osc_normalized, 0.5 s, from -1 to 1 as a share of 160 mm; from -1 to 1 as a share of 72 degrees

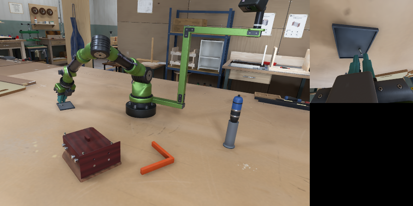R 168 -422 38, -10 -53 -84, 98 -19 0, 11. Camera 928 512 450, -85 -39 -35, -44 90 5

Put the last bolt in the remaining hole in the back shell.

[0.001, 0.000, -0.081, 0.000, 0.000, 0.000, 0.70]
